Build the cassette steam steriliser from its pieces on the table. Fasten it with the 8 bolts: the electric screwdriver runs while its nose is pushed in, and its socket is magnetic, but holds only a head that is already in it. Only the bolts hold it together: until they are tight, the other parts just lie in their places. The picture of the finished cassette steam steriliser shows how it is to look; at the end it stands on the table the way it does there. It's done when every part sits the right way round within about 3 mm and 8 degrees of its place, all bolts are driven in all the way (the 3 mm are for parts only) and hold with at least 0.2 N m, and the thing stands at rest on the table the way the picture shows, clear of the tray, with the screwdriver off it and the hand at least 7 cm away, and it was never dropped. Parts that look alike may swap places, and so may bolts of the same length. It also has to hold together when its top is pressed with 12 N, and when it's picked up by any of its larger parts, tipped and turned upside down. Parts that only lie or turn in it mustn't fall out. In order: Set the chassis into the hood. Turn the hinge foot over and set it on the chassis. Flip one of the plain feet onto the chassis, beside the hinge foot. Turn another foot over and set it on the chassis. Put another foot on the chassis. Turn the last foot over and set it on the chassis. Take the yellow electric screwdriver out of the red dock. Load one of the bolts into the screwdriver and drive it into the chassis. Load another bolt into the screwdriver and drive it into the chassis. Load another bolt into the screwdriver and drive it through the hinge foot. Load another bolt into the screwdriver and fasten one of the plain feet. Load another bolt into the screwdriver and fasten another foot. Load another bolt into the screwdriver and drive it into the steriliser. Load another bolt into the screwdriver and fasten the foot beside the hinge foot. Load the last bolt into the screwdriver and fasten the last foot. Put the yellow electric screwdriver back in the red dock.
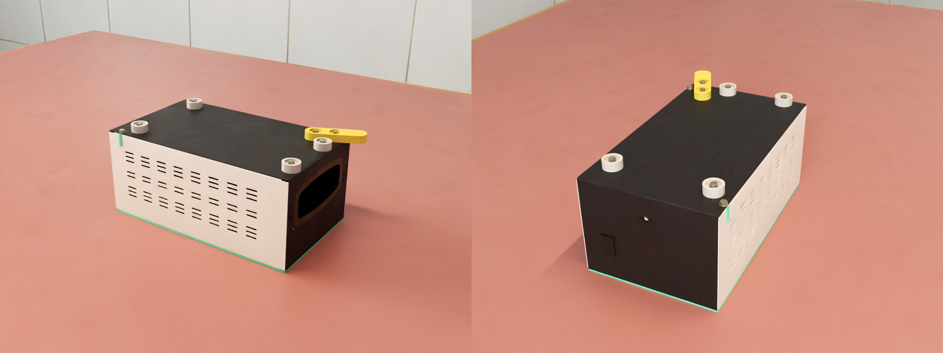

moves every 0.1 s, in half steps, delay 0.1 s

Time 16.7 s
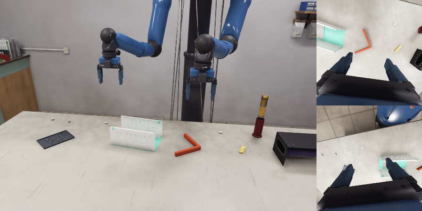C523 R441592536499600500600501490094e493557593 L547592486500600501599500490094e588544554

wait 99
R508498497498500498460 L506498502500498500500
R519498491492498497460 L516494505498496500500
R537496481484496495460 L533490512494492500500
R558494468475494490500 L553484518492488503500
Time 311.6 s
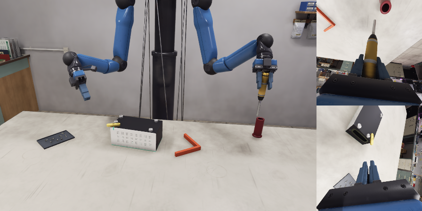C523 R418603507544572447541431441009e441581601 L619582499490579440599500484034e579579584

R526516442502442558500 L429482437504514500500
R526518444504440558500 L431480433504512500500
R526516442506438556500 L431480433504512502500
R526514440510438551500 L431482437504512502500
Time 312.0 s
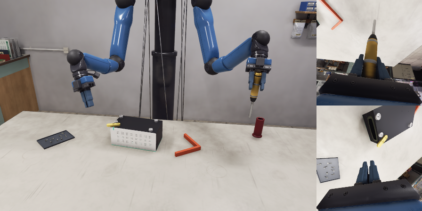C523 R425607494527590466588462471009e439578586 L604579484484581444596501474034e578576575

R522510444513442545500 L426482445504510500500
R519508453515450539500 L419482453502510500500
R514506467512464527500 L412480468500510498500
R509502481507478518500 L407478482498510498500
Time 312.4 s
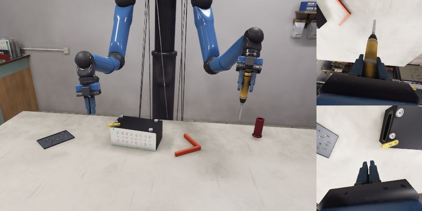C523 R430610482507598483599495509009e442571570 L587576472480583448594501466034e576573565

R504500494503488508500 L403476491498510498500
L401474493498510498500
L401474495498508498500
L403474495498508500500
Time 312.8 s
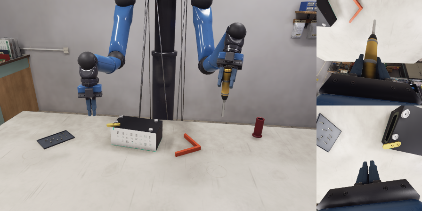C523 R431610480503599486599500517009e443569566 L565571469478583448591499459034e568572562

L403476495498510500500
L403476495498510500500
L403476495500510500500
L403474495500508500500
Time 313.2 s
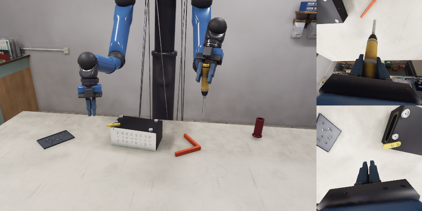C523 R431610480503599486599500517009e443569566 L543566467475582449588498453034e560571558

L403474495500508500500
L405476494502508500500
L406476498502508500500
L408476506502508502500
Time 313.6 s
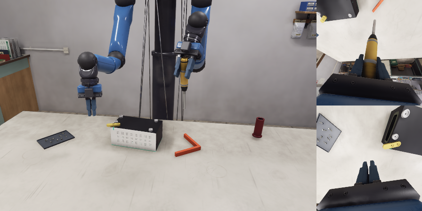C523 R431610480503599486599500516009e443569566 L522561466472583451585498448034e551567553

L411478518500506502500
L412478530498506502500
L417478544496508502500
L422478556496508502500
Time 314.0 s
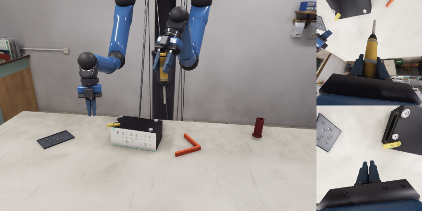C523 R431610480503599486599500516009e443569566 L502557470469582452583499444034e541565552

L420482560496506504500
L420482560496506504500
L418482558496508504500
L418480558498508504500
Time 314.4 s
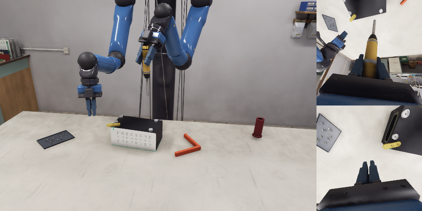C523 R431610480503599486599500516009e443569566 L484553483464580451580499440034e533566557

L425482553500508504500
L435484547500508504500
L454488535
L471492522498502500500
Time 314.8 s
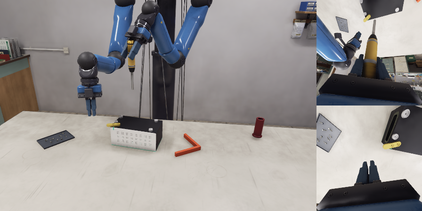C523 R431610480503599486599500516009e443569566 L468549494460579453576501435034e525565561

L487496511
hold
hold
hold
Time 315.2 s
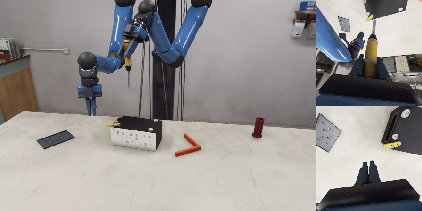C523 R431610480503599486599500516009e443569566 L465549496460578453576500435034e523565563

hold
B500499500
B500492500
B500482500
L494498502 B500471500
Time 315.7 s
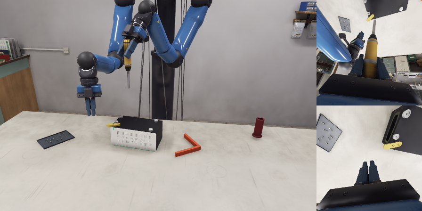C523 R429610480502599486599500516009e442569566 L464549496459578453576500435034e522565563

B500463500
B500455500
B499450500
B499449500
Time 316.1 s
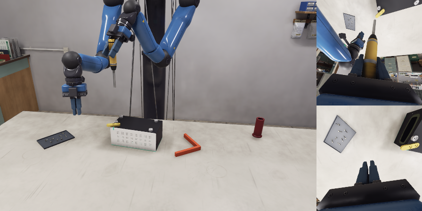C523 R411610482503599486599500516009e426569567 L445549498459578453576500435034e506565564

B500450500
B500453500
B500458500
B500466500
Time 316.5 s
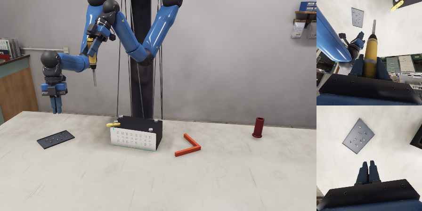C523 R389610485503599486599499516009e404569570 L423549501460578453576500435034e483565567

B500475500
B500486500
hold
R508496499
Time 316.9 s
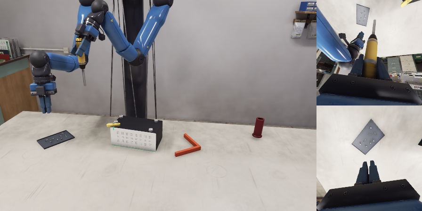C523 R379611486503599485599499516009e392569571 L413549501460578453576500435034e472565568

hold
hold
hold
hold
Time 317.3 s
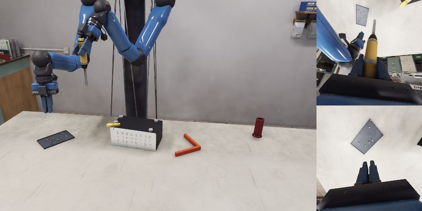C523 R381610485503599486599500517009e392569571 L415549501459578453576500435034e472565568

hold
hold
hold
hold
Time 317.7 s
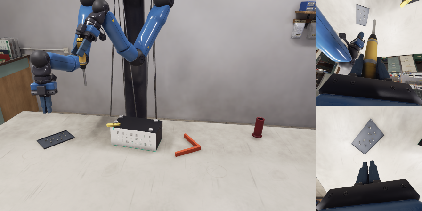C523 R380610485503599486599500516009e392569571 L414549501460578453576500435034e472565568

hold
R498504500 L498504502
R498518500e500518500 L498516502e500518500
R500532502e500538500 L500532502e498536498
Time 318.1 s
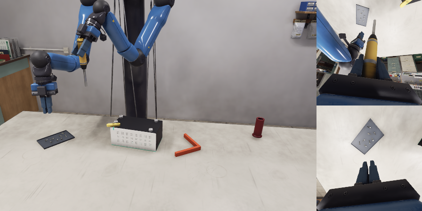C523 R380611485503599485599500516009e392569571 L414550501459578453576500435034e472565568

R502544502e500550500 L502544500e498548498
R502550500e500554500 L502548500e498552498
R500554500e500558500 L502552500e498556498
R500550500e500558498 L500548502e496556496
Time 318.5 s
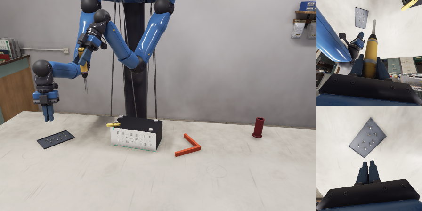C523 R380622485503599485599500516009e392578571 L414561501460578453576500435034e472574568

R500540502e500552496 L500538502e494548494
R500526502e500540496 L500526502e493536492
R500510500
hold
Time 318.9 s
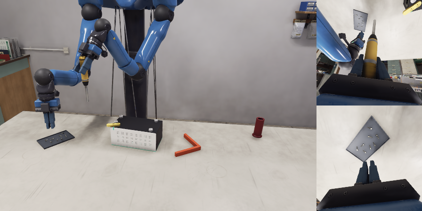C523 R380630486503599486599500517009e392588571 L414569501460578453576500435034e472584568

hold
hold
hold
hold
